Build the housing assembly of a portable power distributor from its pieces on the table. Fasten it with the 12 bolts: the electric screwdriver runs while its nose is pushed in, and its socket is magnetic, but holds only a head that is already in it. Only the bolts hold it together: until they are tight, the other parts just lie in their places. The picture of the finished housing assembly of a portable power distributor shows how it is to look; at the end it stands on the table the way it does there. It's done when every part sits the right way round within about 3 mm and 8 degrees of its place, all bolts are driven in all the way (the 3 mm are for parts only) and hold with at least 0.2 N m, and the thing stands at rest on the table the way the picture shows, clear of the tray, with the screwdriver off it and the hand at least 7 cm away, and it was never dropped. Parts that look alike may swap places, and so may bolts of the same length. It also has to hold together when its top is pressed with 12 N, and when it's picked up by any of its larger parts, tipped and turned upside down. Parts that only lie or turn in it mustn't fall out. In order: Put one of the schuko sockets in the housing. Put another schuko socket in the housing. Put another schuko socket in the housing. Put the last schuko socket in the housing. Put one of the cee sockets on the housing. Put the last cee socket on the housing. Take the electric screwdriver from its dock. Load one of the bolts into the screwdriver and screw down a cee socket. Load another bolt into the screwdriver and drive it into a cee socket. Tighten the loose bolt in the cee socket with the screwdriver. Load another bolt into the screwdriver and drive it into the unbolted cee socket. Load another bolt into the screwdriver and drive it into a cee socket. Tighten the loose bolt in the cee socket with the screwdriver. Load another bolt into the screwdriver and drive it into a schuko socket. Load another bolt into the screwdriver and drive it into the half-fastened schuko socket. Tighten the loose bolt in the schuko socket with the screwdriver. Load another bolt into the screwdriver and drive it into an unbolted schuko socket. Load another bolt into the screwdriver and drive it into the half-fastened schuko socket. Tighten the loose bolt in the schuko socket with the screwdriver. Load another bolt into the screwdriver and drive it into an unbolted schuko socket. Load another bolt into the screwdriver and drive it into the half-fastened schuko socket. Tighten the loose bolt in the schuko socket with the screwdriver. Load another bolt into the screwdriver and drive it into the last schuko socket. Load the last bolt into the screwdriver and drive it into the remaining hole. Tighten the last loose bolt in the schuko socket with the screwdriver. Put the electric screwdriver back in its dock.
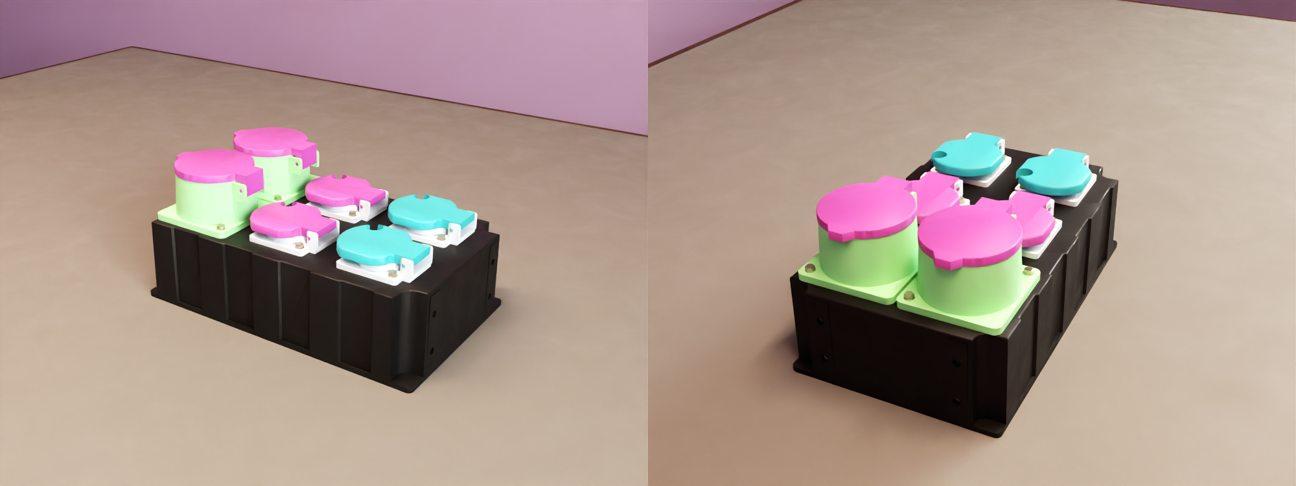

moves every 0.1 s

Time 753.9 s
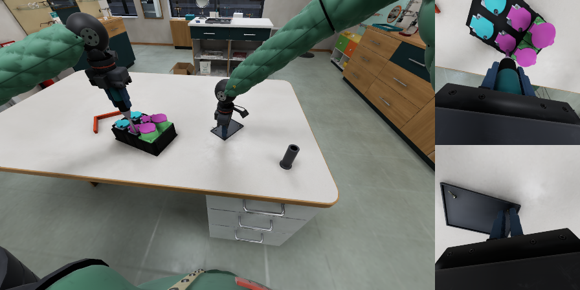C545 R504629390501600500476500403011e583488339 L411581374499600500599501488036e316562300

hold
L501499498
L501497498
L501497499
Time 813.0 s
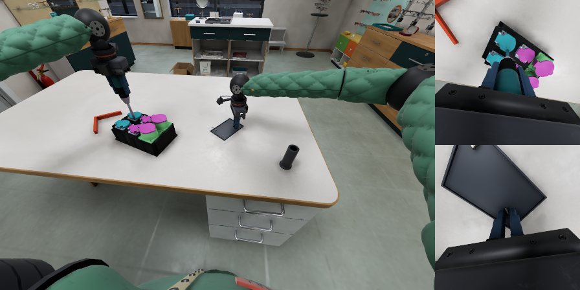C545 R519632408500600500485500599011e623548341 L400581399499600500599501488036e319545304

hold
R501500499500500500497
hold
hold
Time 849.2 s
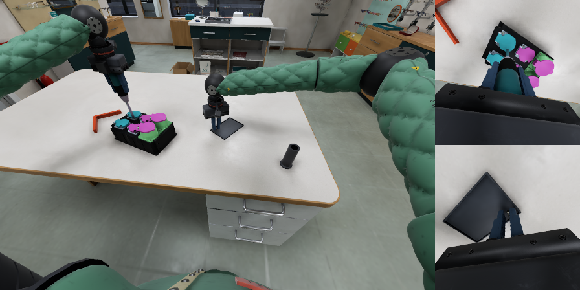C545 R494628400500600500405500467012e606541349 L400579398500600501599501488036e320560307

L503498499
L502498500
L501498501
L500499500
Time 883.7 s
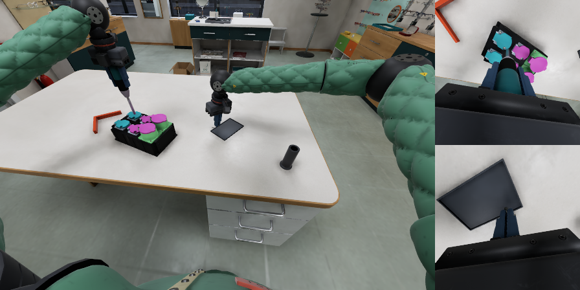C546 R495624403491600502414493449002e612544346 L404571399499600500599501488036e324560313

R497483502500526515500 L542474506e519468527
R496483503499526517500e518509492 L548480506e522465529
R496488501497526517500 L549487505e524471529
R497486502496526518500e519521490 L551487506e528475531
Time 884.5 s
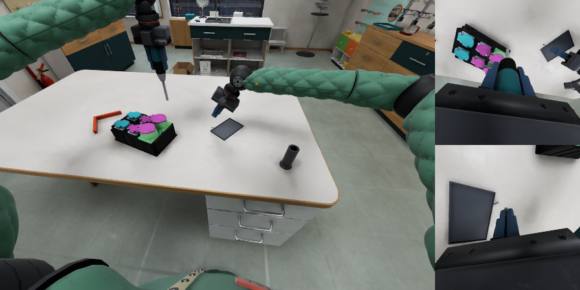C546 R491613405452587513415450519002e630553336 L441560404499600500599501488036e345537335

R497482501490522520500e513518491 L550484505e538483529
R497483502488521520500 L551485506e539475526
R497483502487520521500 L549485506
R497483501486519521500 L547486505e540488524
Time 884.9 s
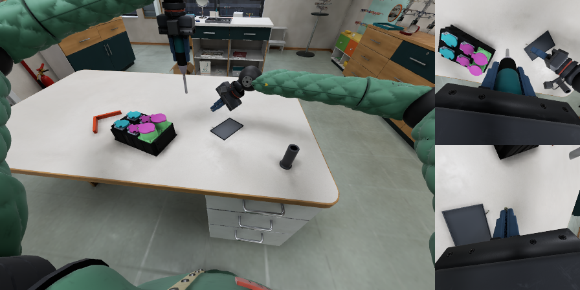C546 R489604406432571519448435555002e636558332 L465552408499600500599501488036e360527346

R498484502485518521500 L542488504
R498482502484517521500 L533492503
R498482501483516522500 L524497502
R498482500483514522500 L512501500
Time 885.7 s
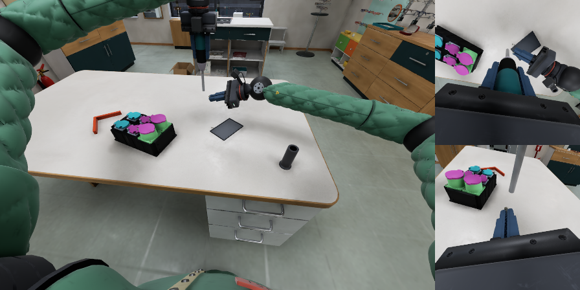C546 R487591409409531527516466593002e643575325 L481552410499600500599501488036e372524353

R491491502481507521500
R488495502484505518500
R487496502488503514500
R488498502492502509500
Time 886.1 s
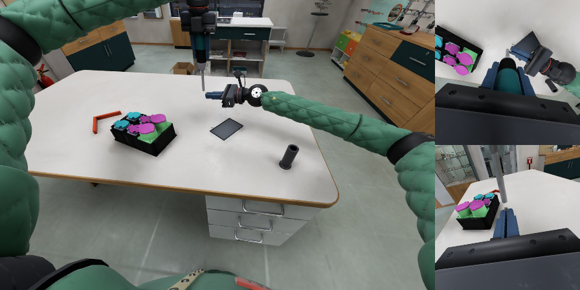C546 R482589410405513529528496596002e639589324 L481552410499600500599501488036e372524353

R492499501497501504500
R495499500
R498498499
R500497499500500500500
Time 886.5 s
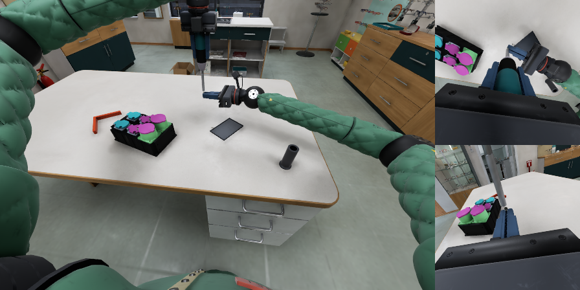C546 R480589411405510529529500596002e637591325 L481552410499600500599501488036e372524353

R500498498
hold
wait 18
L501498499
L501500499
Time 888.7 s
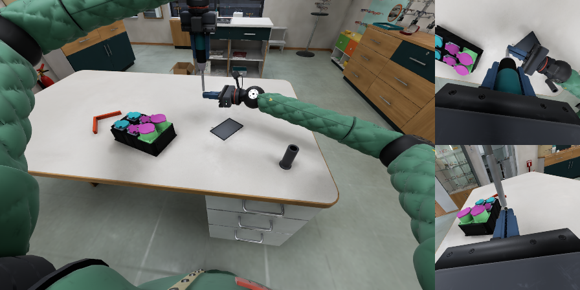C546 R480589411405510529529500596002e637591325 L481552410499600500599501488036e372524353

L500501500
L500501499
L500501499
L501501498
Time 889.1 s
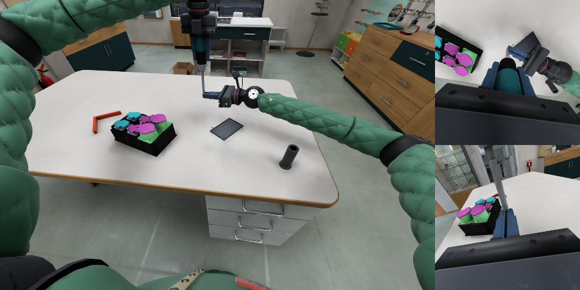C546 R480589411405511529529500596002e637591325 L480553410499600500599501488036e371525353

L501502498
L501503499
L500504499
R500496499
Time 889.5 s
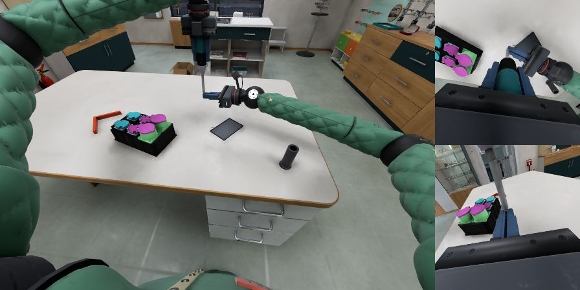C546 R480590411405511529529500596002e637590325 L481554410499600500599501488036e371526353

hold
hold
hold
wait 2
L501498499
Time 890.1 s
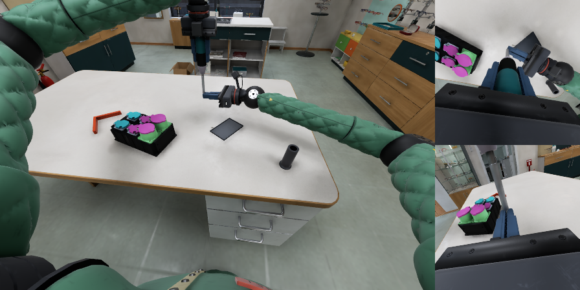C546 R480590411405511529529500596002e637590325 L481555410500600501599501488036e371526353

L500496498
hold
hold
L501498499
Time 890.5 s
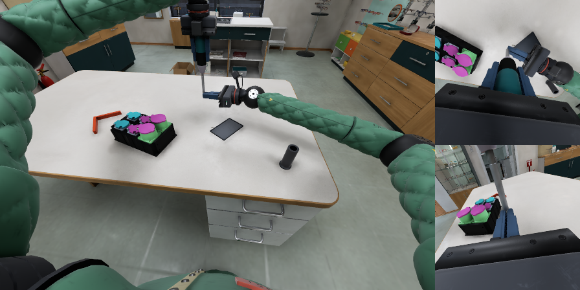C546 R480589411405511529529500596002e637591325 L480554410500600501599500488036e371526353

hold
hold
hold
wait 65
R500498499500500500514
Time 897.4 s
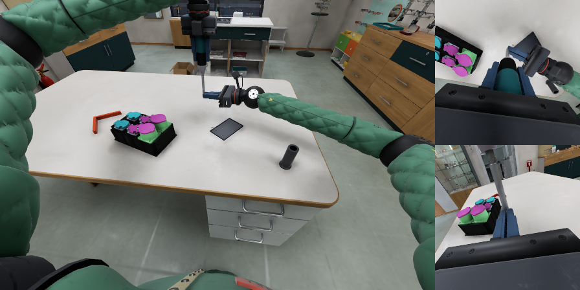C546 R480589411405511529529500596002e637591325 L481554410499600501599501488036e371526353

R500498499500500500509
hold
hold
R502499498500500499500 L496497498
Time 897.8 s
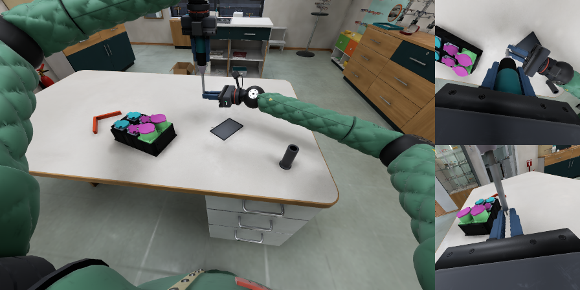C546 R480589411405511529529500596011e637591325 L481554410499600500599501488036e371526353

R508500495499500496500 L486496497
R511502493497500492500 L474495494
R507505493495500485500e505457509 L463497489e474506485
R499511494493500479500e494455515 L457501486
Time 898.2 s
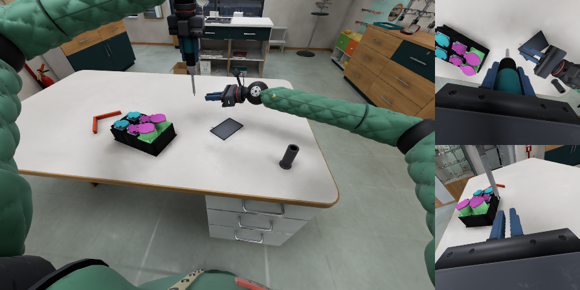C546 R483591409407523528529501596011e641577325 L470554408499600501599501488036e363527348

R494517496492500474500e484450521 L452505484
R494522498491500471500 L451507482
R499528498491500471500 L451508482
R504528498491501471500 L452505483e467511472
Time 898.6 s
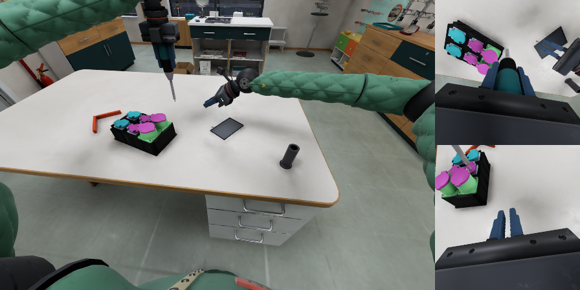C546 R482600408424560523529501596011e634553334 L450557401500600501599500488036e346531336

R506530497491501470500 L453504482
R506529497491500470500 L453503482
R505528497491500471500e452471524 L452505482e470511469
R506529497491500471500 L451506482
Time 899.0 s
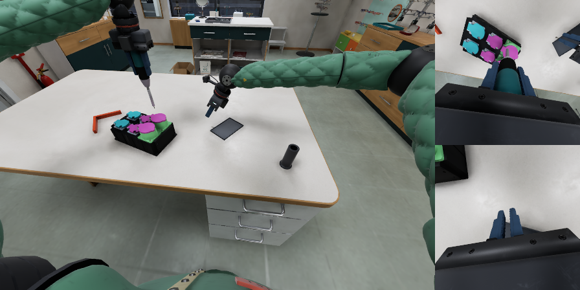C546 R484616408461591512531501595011e618539343 L426561393500600501599500488036e331537320

R506527497492501472500 L452506483
R506527496492501474500 L453507483
R505523497493500478500 L452505482
R504517498495500485500 L456505482
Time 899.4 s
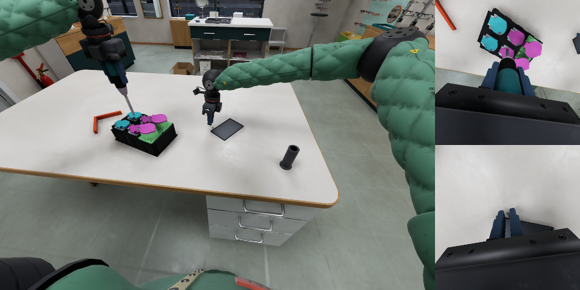C546 R487626407492600503532500595011e599532350 L409565387500600500599500488036e320542304

R504513497497500491500 L460507483
R502507498 L468509487
L478511491
L489511495
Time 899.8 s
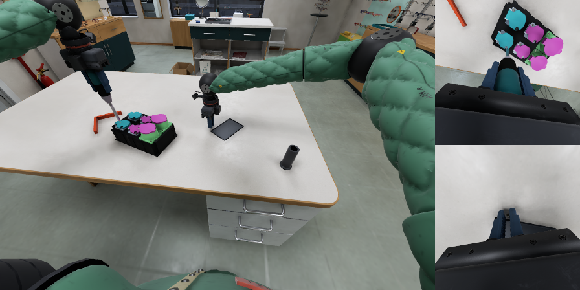C545 R488630407500600500532500595011e595533352 L394570382500600500599500488036e313546291

L497509498
L500505499
hold
hold
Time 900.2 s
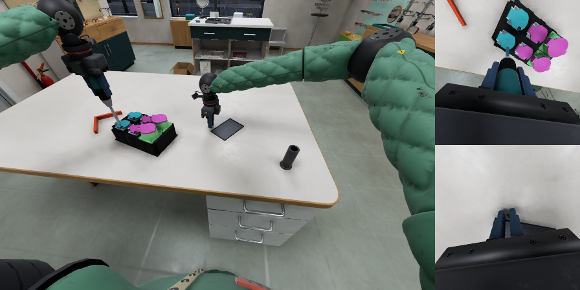C546 R488631407500600500532500595011e595533352 L393574382499600500599501488036e312547289

hold
L501497499
hold
hold
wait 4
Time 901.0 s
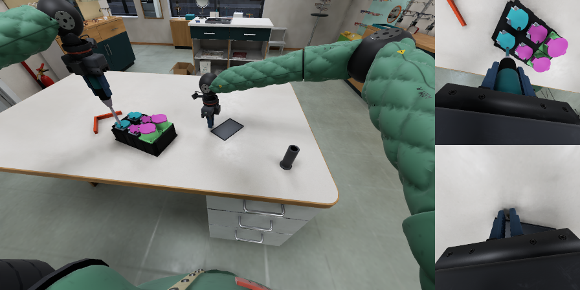C546 R488630407500600500532500595011e595533352 L393574382499600500599501488036e312547289

hold
hold
hold
hold
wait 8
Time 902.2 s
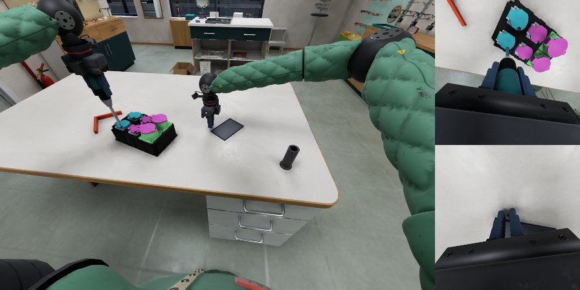C546 R488630407500600500532500595011e595533352 L393574382499600500599501488036e312547289

hold
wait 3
L501499499
L501503499
L501506499
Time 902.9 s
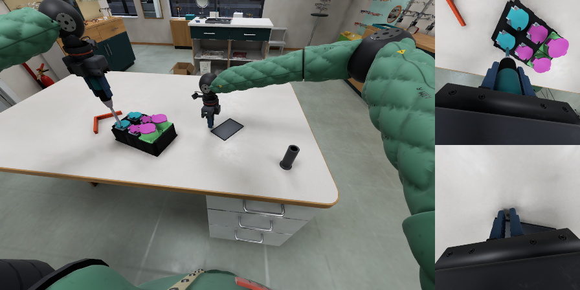C546 R488630407500600500532500595011e594533352 L393576382499600500599501488036e312547289

L501508499
L501506498
L501503498
L501500499
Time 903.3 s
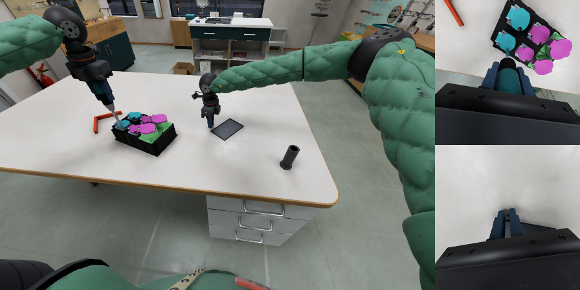C546 R488630407500600500532500595011e595533352 L393579382499600500599501488036e312548289

L501499499
L501499499
hold
hold
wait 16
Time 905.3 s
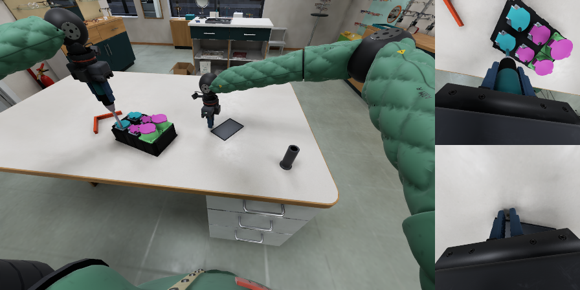C546 R488630407500600500532500595011e595533352 L393579382499600500599501488036e312548289

L501498499e502498503
Re492502502 L501500499
L501500499
R500496499 L501500498
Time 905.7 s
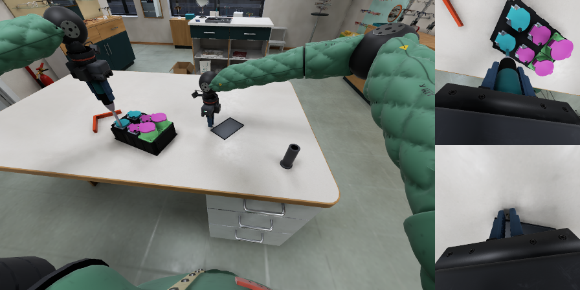C546 R488629407500600500532500595011e594530351 L393579382499600500599501488036e311546288

L501504498
L501503499
hold
L500502500
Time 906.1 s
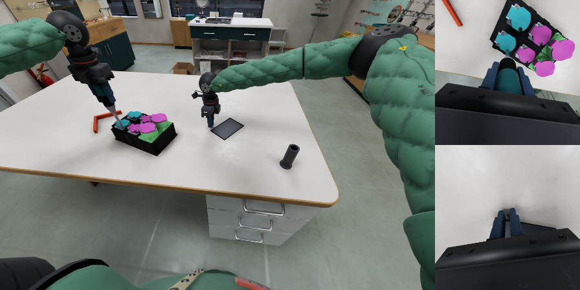C545 R487630407500600500532500595011e594531352 L393581382499600500599501488036e311546288

hold
L500501499
L500501498
hold
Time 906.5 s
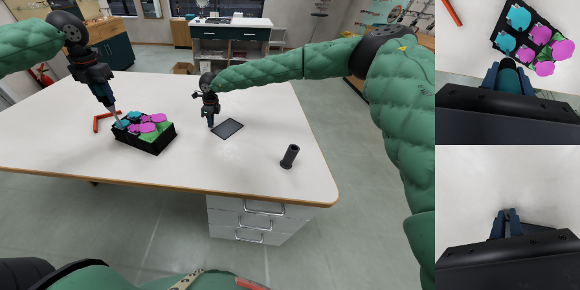C545 R487630407500600500532500595011e594531352 L392581382500600500599500488036e311546288

L501501498
L502501498
L502501499
hold
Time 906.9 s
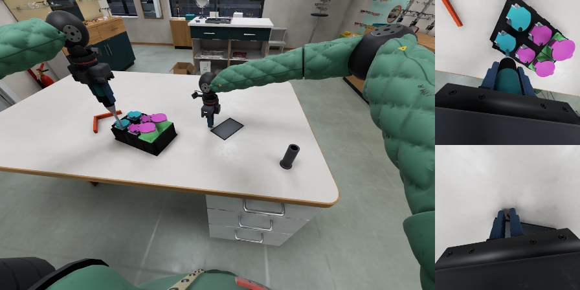C545 R487630407500600500532500595011e594531352 L393581382499600501599501488036e311546288

L501501500
hold
L501499499
L501498498
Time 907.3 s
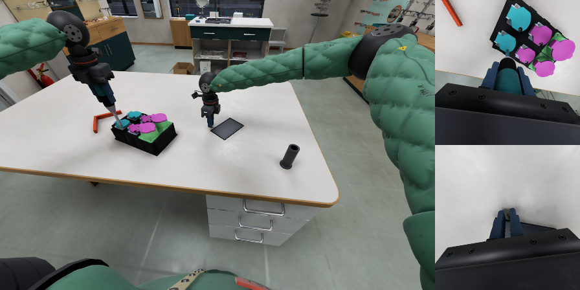C545 R487630407500600500532500595011e594531352 L393581382499600500599501488036e311546289

L501498498
hold
L501499499
hold
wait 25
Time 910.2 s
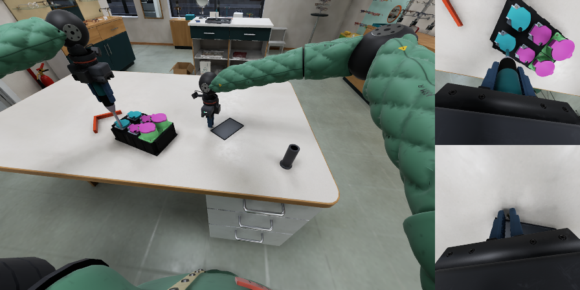C545 R487630407500600500532500595011e594531352 L393580382499600500599501488036e311546288

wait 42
R501499499
R501500499
R502501499
R502502499
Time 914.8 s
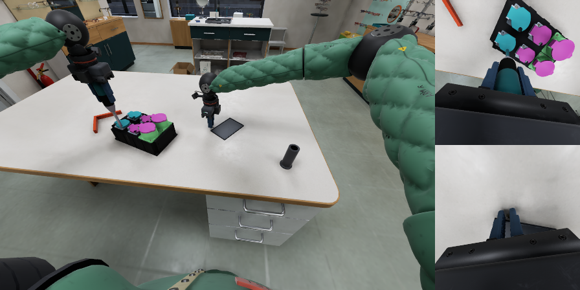C545 R488630407500600500532500595011e594531352 L393580382499600500599501488036e311546288

R501503499
R500502499
R500501499
R501500499500500500497
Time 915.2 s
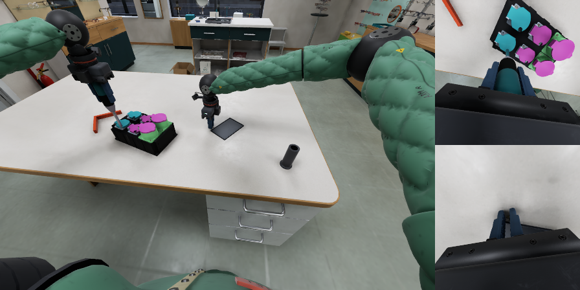C545 R488632407500600500532500595011e594532352 L393580382499600500599501488036e311546288

R501499499500500500497
R501498499500500500504
hold
R501499499500500500504
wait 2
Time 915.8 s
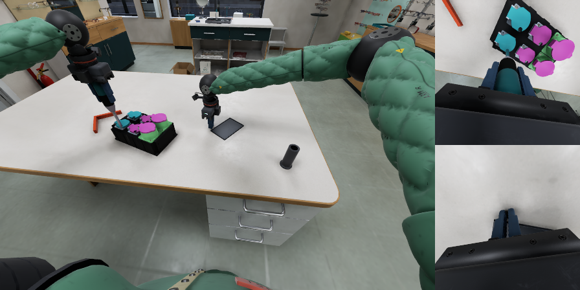C545 R488632407500600500532500595006e594532352 L393580382499600500599501488036e311546288

R498498500
R495498502
R494499504
R494499505
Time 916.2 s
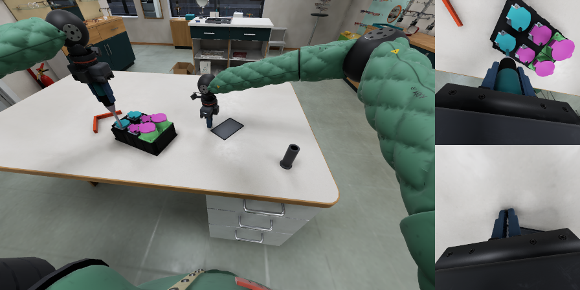C545 R486632409500600500532500595006e592533353 L393580382499600500599501488036e311546288

R494498505
R494498504501500500514
R496498502501500500505
hold
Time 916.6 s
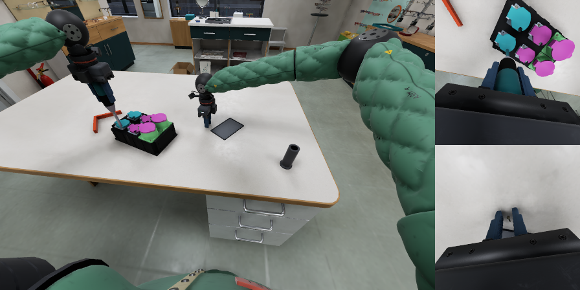C545 R484632410500600500532500595017e589533353 L393580382499600500599501488036e311546288

R500498499500500500494
R501498499
R505499498500500500497
R509499496
